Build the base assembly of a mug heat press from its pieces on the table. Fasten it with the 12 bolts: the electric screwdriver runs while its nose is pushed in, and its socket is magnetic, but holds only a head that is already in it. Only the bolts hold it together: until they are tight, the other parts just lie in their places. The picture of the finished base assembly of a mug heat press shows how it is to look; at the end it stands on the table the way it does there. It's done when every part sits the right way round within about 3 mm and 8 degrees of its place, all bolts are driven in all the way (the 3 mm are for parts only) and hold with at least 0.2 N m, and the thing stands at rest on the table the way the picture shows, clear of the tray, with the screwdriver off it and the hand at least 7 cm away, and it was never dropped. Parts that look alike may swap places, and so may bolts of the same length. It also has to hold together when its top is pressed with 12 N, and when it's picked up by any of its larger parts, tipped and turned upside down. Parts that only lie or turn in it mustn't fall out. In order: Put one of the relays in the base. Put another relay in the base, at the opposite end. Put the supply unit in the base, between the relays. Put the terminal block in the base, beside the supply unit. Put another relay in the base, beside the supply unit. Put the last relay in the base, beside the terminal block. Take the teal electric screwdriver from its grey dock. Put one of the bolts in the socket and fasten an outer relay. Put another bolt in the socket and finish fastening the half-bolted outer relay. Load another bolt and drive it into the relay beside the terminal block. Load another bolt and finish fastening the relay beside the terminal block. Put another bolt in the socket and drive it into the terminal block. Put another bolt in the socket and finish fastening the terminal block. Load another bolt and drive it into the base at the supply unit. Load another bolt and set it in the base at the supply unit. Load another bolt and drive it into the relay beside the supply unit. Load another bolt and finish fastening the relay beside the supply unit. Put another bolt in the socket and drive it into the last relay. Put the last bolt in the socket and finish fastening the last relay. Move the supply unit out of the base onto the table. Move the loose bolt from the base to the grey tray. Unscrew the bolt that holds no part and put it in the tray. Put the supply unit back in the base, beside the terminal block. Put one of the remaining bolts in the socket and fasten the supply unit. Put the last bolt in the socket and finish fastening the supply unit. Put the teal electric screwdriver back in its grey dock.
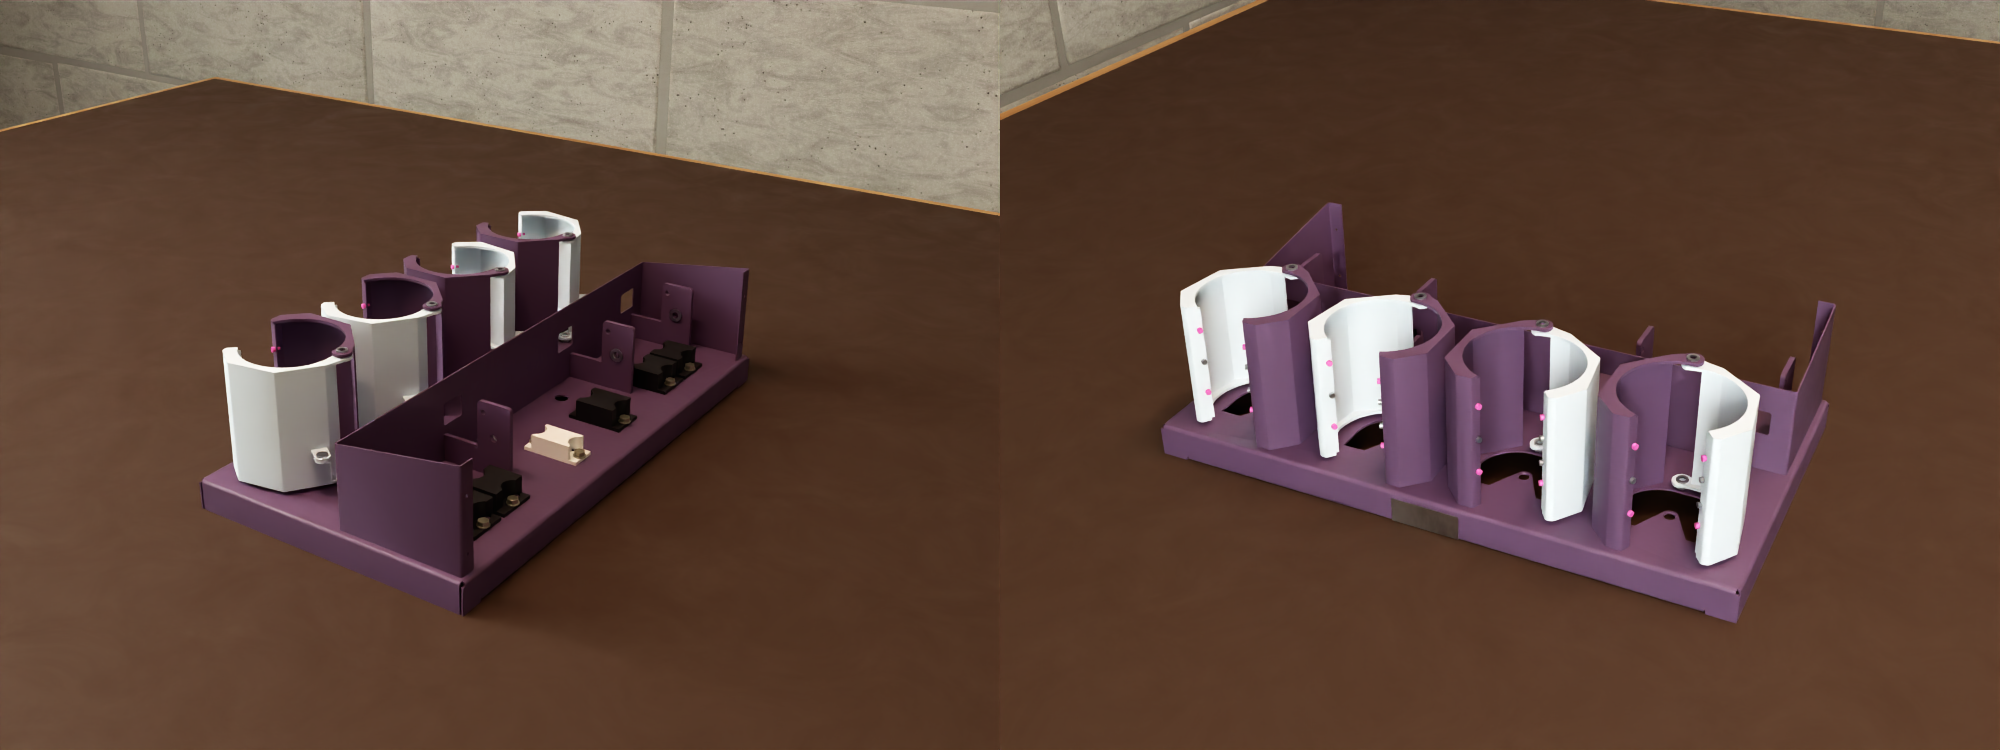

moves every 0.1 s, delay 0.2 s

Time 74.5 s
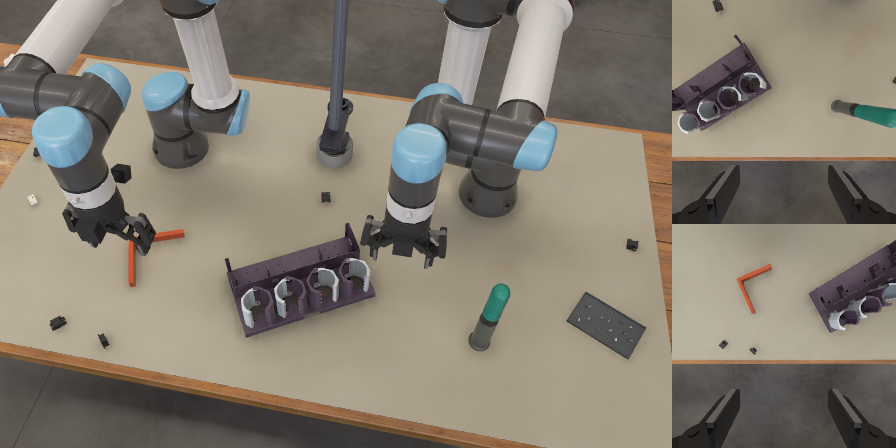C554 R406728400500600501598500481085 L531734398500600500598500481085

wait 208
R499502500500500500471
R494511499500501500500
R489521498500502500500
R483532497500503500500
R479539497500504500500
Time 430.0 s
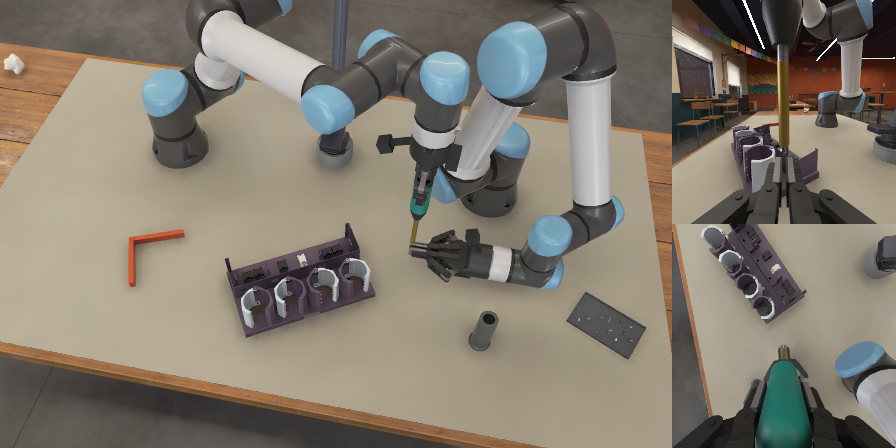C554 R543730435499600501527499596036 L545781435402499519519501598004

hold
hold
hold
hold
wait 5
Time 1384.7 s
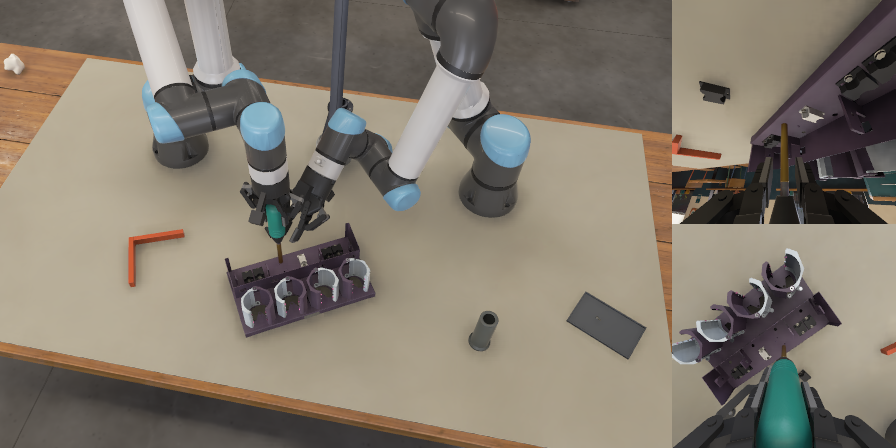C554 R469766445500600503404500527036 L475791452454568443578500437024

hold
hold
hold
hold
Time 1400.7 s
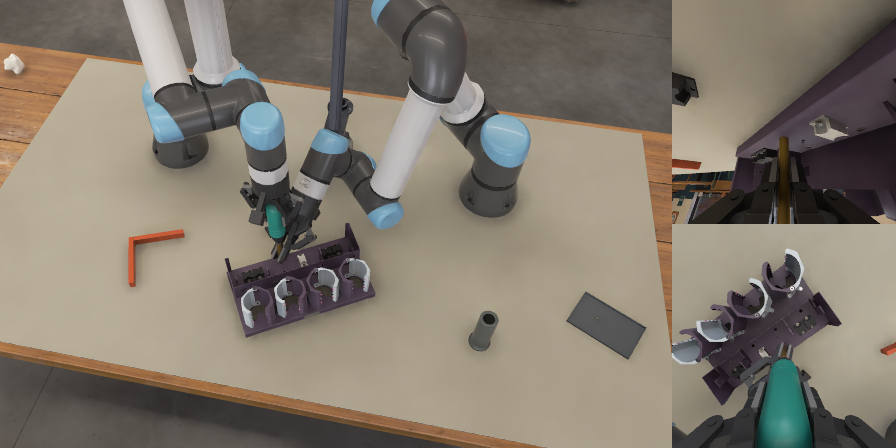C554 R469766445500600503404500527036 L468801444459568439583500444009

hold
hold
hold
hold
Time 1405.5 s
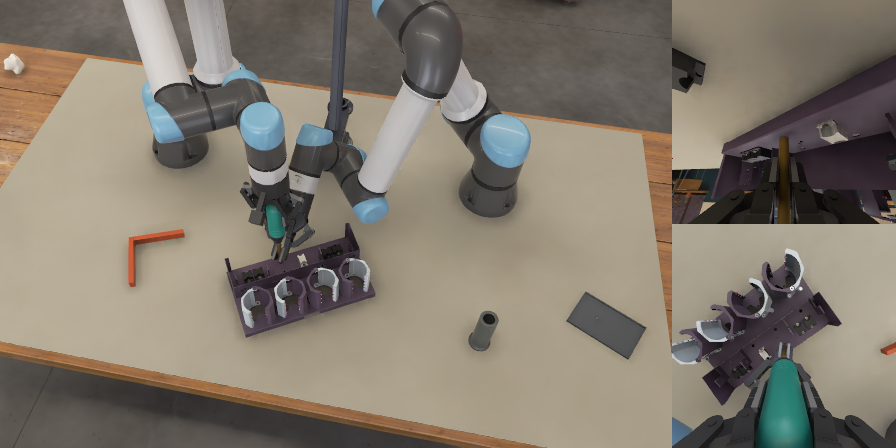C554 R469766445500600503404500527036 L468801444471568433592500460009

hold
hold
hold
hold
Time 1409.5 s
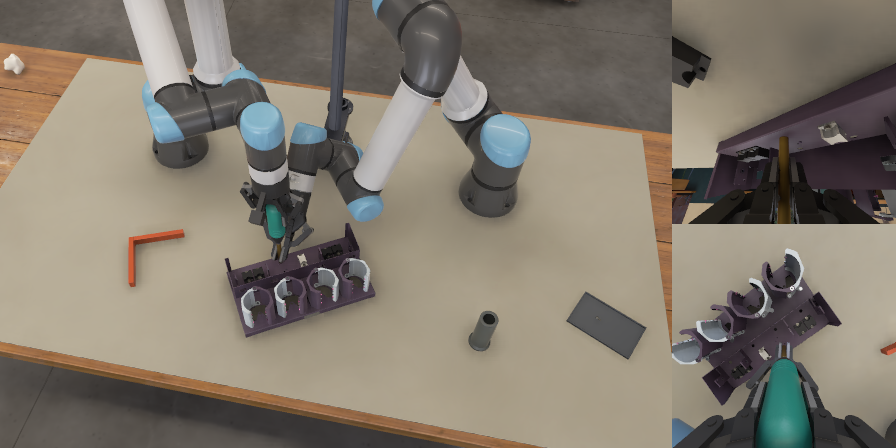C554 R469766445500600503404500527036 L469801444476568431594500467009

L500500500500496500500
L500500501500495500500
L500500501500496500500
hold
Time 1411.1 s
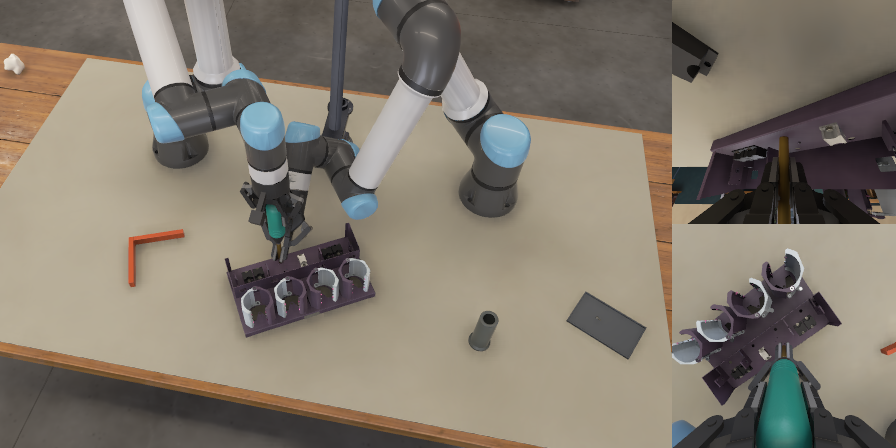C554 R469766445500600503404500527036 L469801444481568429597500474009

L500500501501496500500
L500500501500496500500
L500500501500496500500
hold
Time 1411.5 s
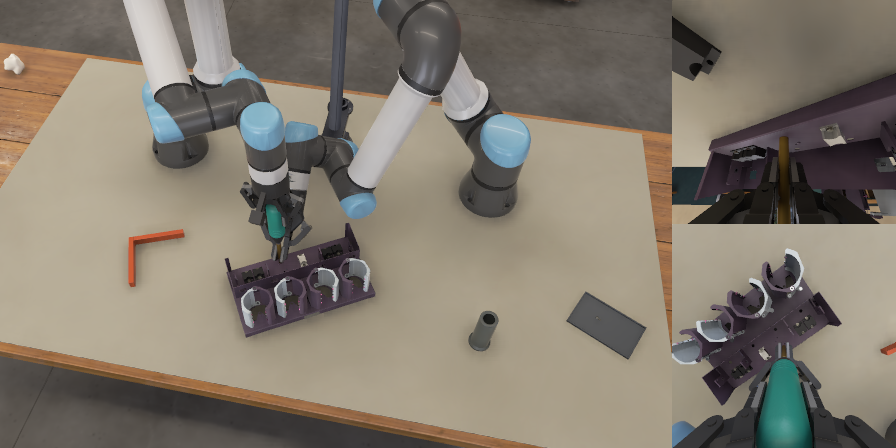C554 R469766445500600503404500527036 L469801444483568429597500477009

hold
hold
hold
hold
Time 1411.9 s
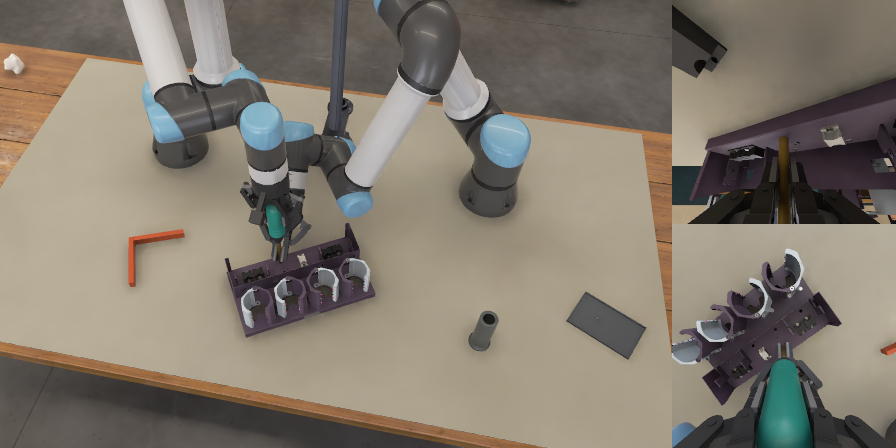C554 R469766445500600503404500527036 L469801444486568428598500481009

hold
hold
hold
hold
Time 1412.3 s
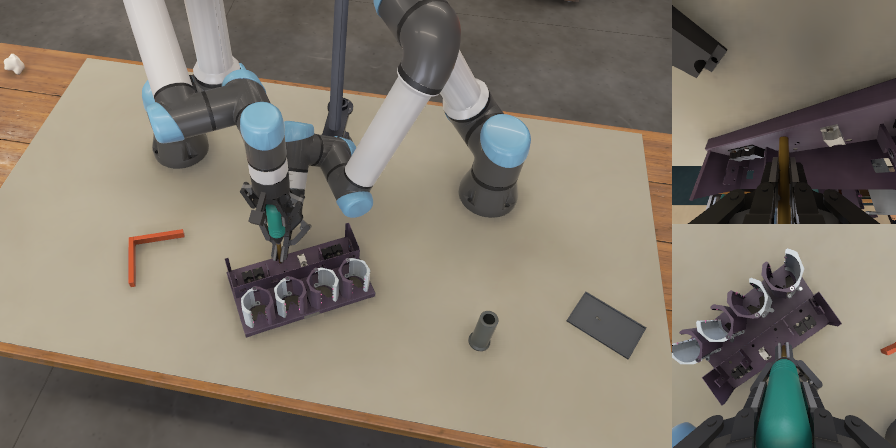C554 R469766445500600503404500527036 L469801444486568428598500481009

hold
hold
L500500500500500500515
L500500500500500500508
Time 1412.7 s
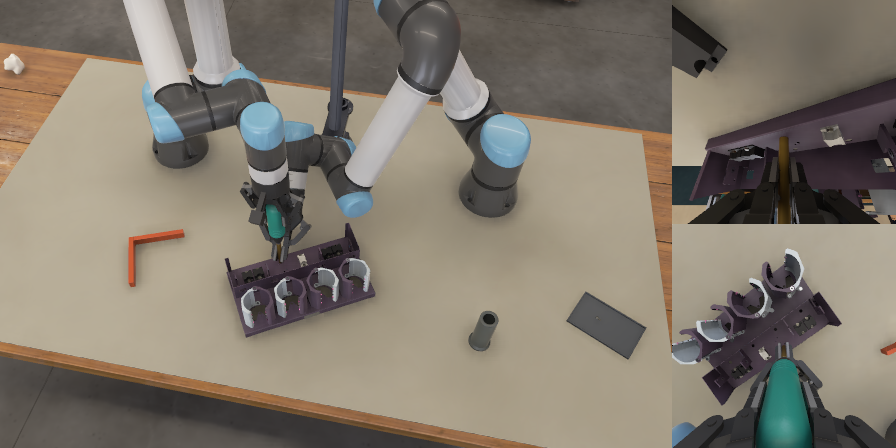C554 R469766445500600503404500527036 L469801444486568428598500481009

hold
hold
hold
hold
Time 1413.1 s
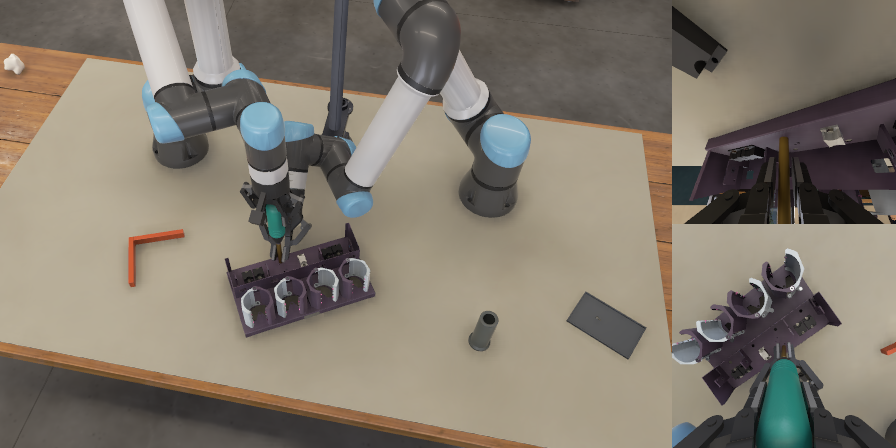C554 R469766445500600503404500527036 L469801444486568428598500481018

hold
hold
hold
hold
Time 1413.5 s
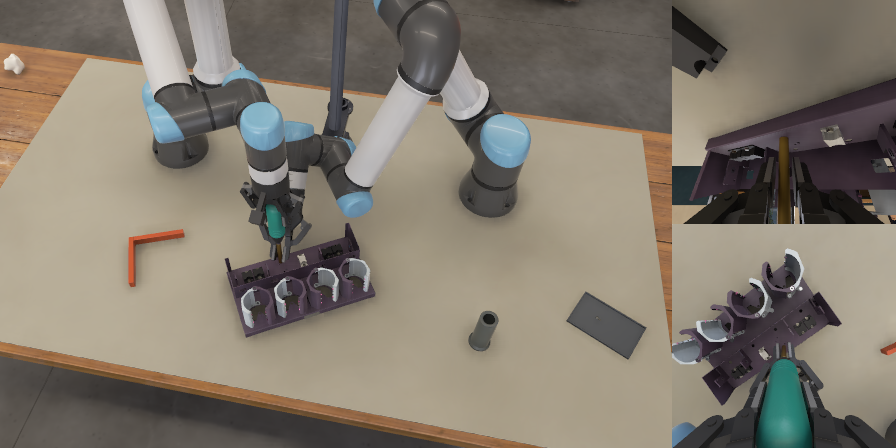C554 R469766445500600503404500527036 L469801444486568428598500481018

hold
hold
hold
hold
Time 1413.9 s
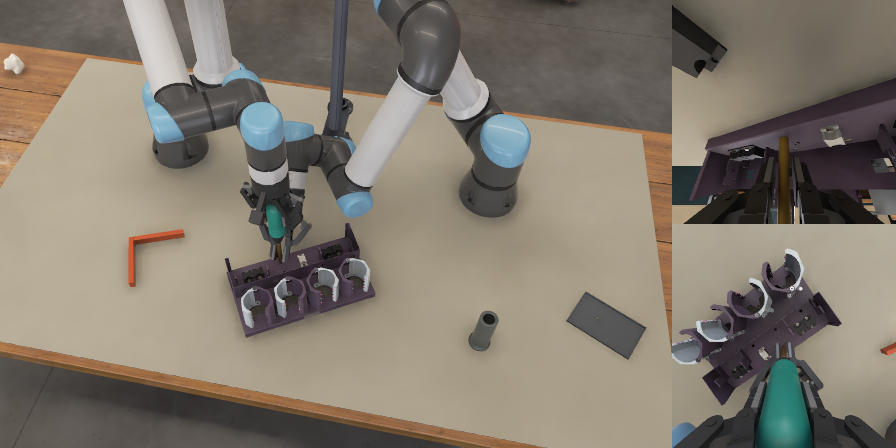C554 R469766445500600503404500527036 L469801444486568428598500481018

hold
hold
hold
hold
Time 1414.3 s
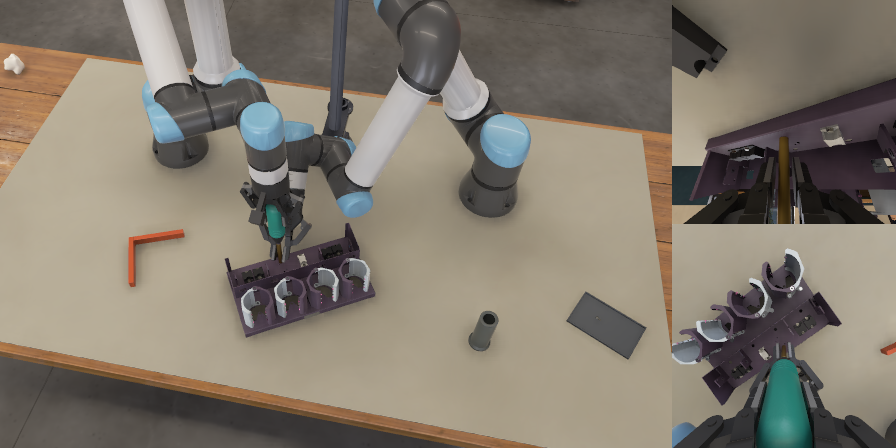C554 R469766445500600503404500527036 L469801444486568428598500481018

hold
hold
hold
hold
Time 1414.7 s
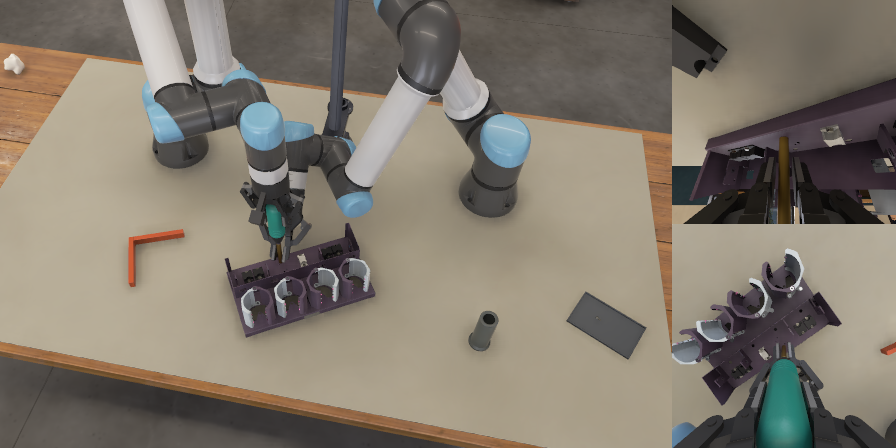C554 R469766445500600503404500527036 L469801444486568428598500481018

hold
hold
hold
hold
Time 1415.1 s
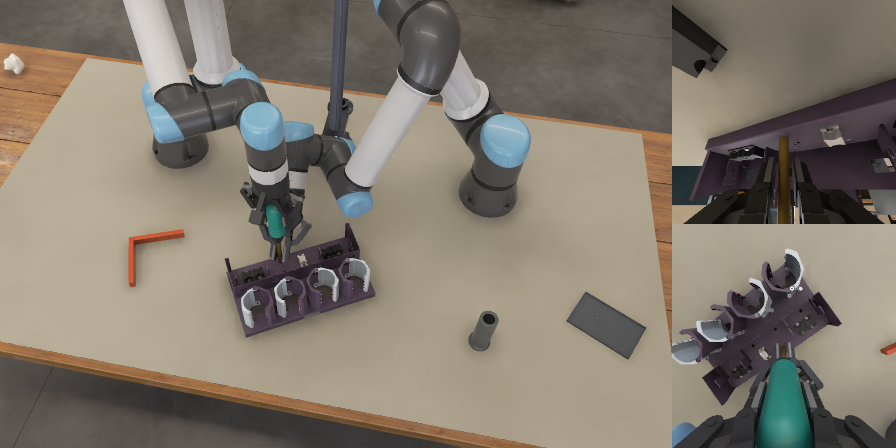C554 R469766445500600503404500527036 L469801444486568428598500481018

hold
hold
hold
hold
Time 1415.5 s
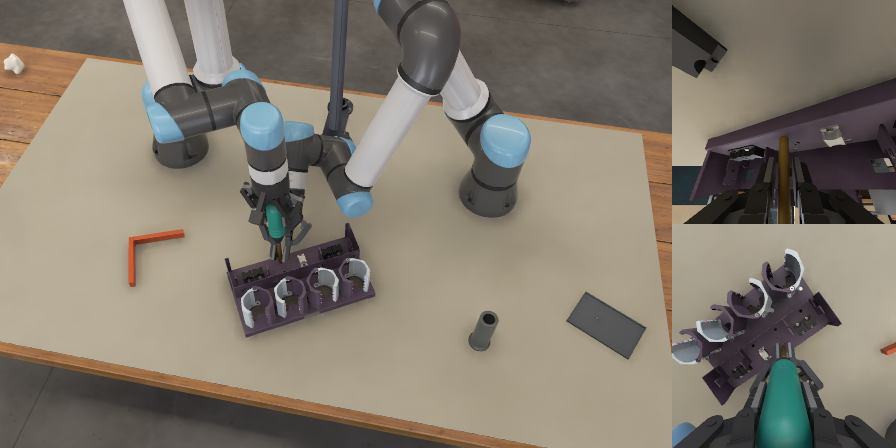C554 R469766445500600503404500527036 L469801444486568428598500481018

hold
hold
hold
hold
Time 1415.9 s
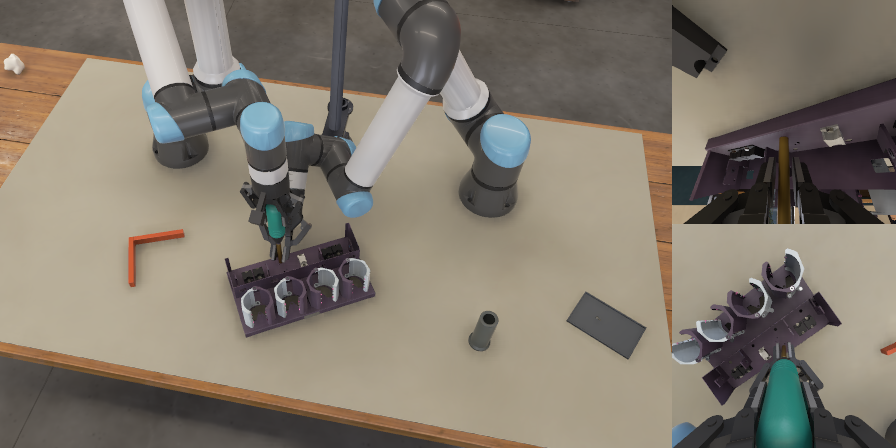C554 R469766445500600503404500527036 L469801444486568428598500481018

hold
hold
hold
hold
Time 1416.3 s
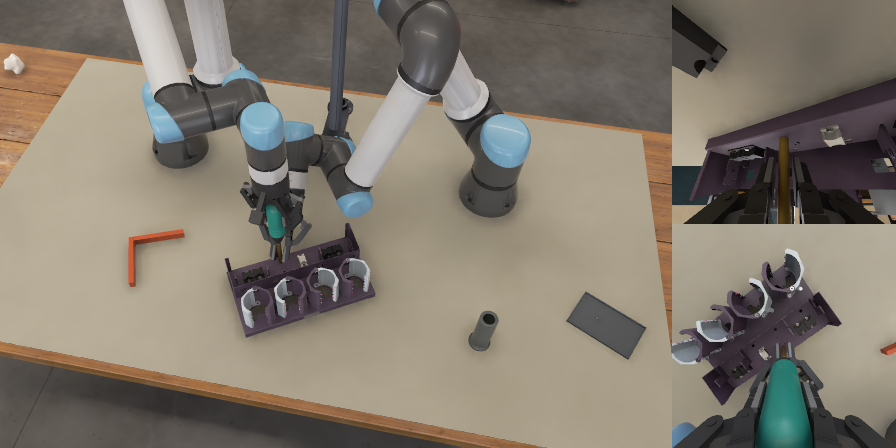C554 R469766445500600503404500527036 L469801444486568428598500481018

hold
hold
hold
hold
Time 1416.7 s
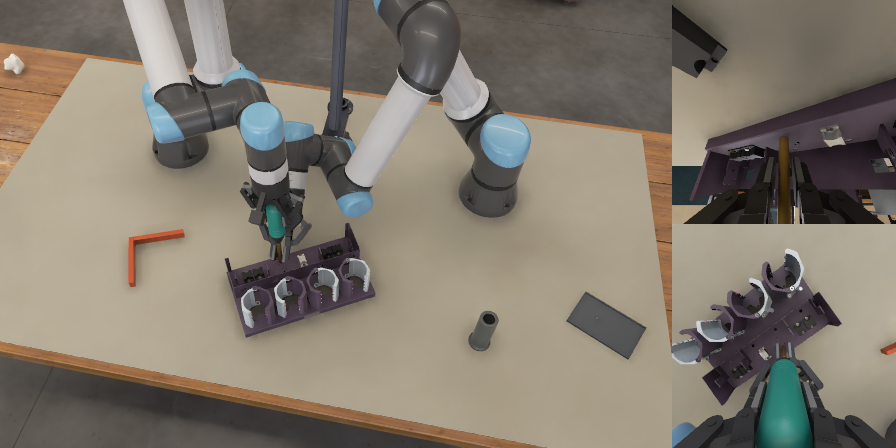C554 R469766445500600503404500527036 L469801444486568428598500481018

hold
hold
L500500500500501500500
L500500500500504500500
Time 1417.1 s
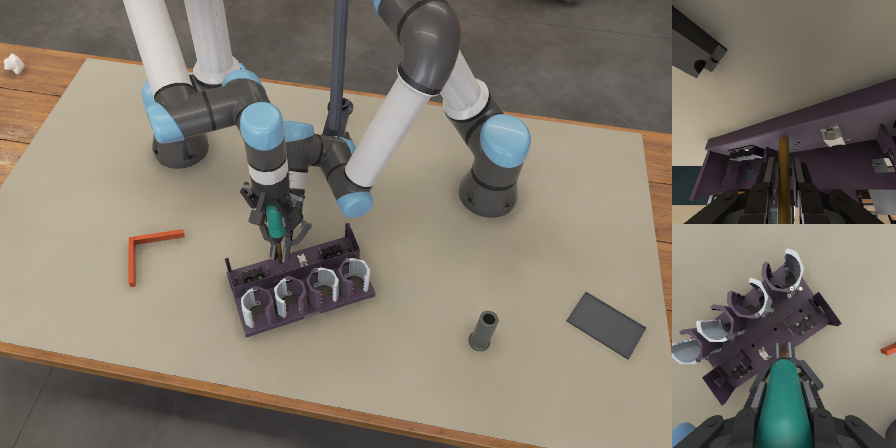C554 R469766445500600503404500527036 L469801444486568428598500481018

L500500500500507500500
L500500500500511500500
L500500500500515500500
L499500500500516500500
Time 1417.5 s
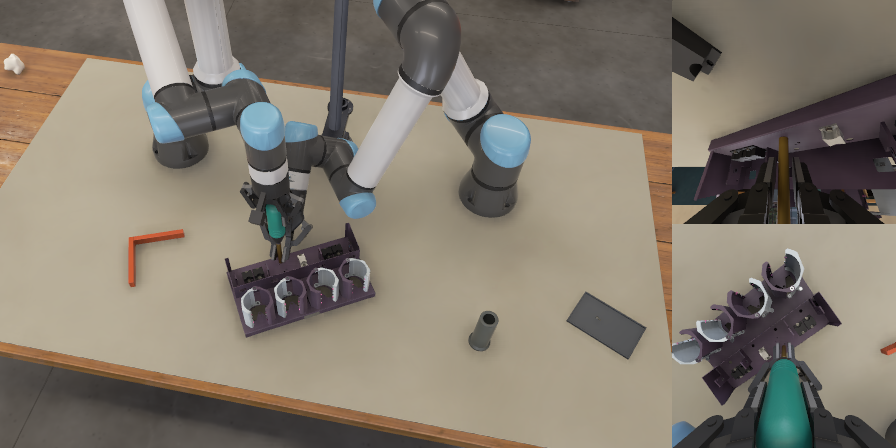C554 R469766445500600503404500527036 L469801444482568429597500475018

L499500500500516500500
L499500500500517500500
L500500500500515500500
L500501500500512501500
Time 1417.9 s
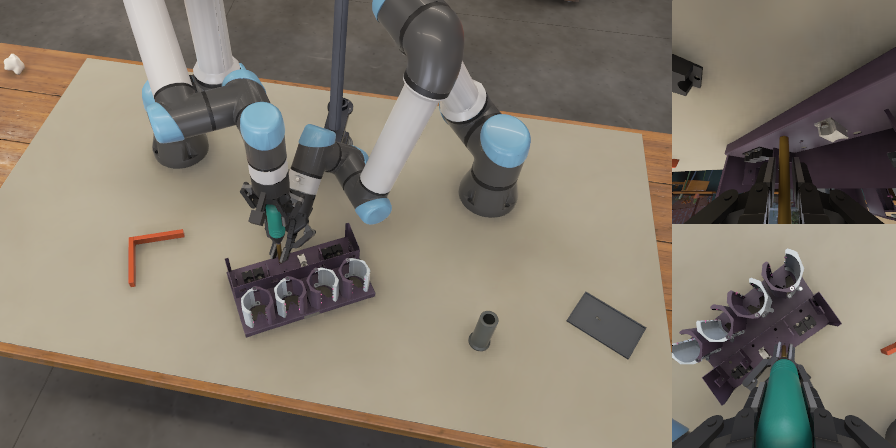C554 R469766445500600503404500527036 L468801444467568435589500454018

L500500500500509501500
L500500500501505500500
hold
L500501500500500500500
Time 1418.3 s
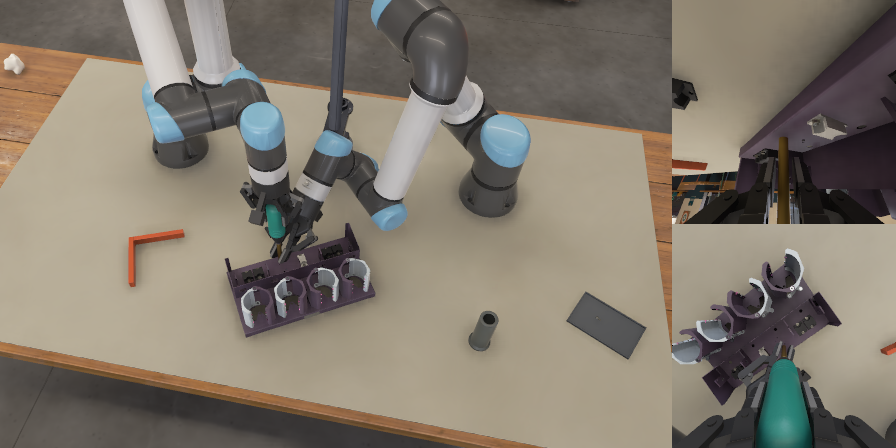C554 R469766445500600503404500527036 L468801444455568442578500438018

hold
hold
hold
hold
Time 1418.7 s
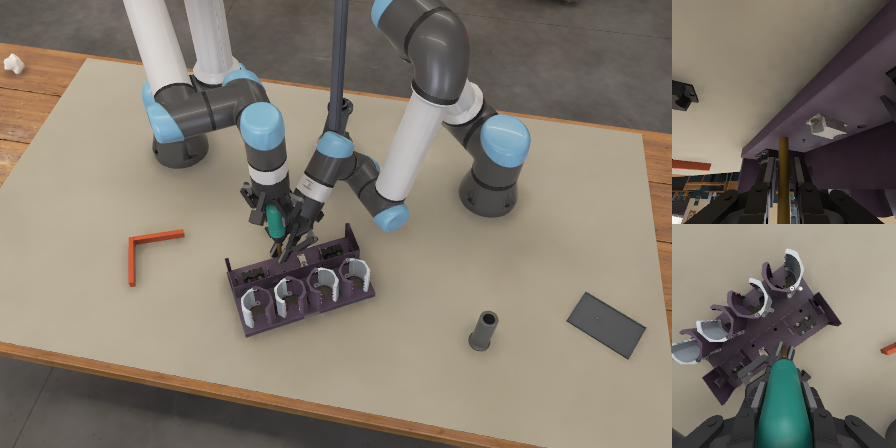C554 R469766445500600503404500527036 L468801444454568443578500437018

hold
hold
hold
hold
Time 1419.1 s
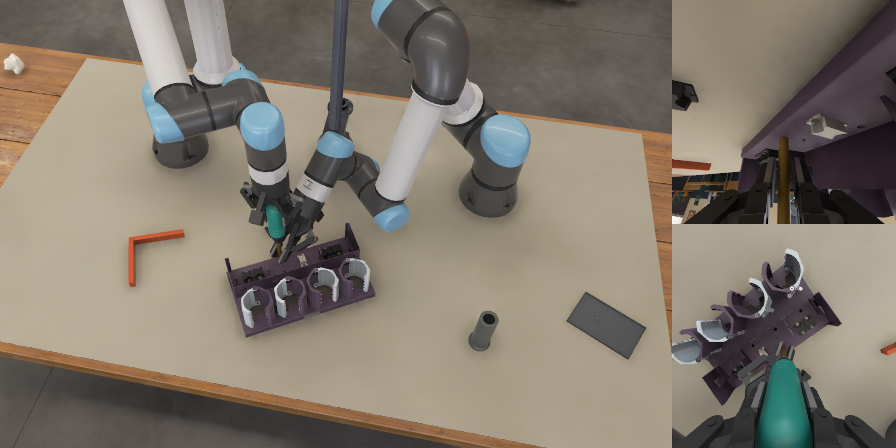C554 R469766445500600503404500527036 L468801444454568443578500437018

hold
L500500500500500500492
hold
hold
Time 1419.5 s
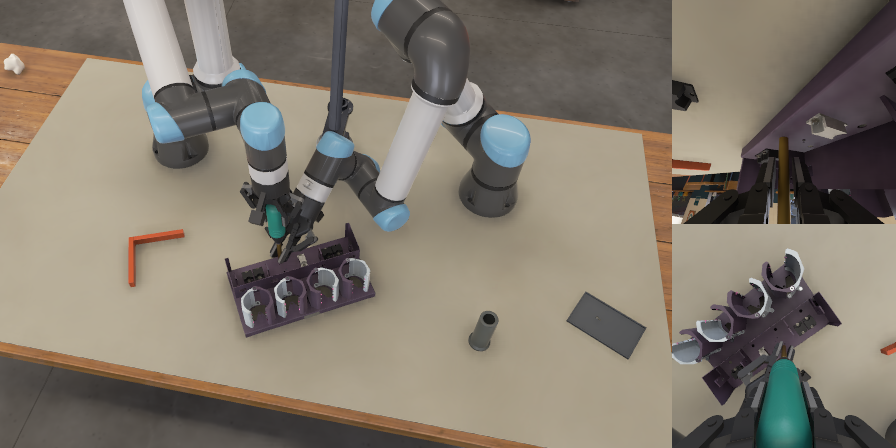C554 R469766445500600503404500527036 L468801444454568443578500437018

hold
L500500499500500500495
L500500499500500500495
L500500499500500500495
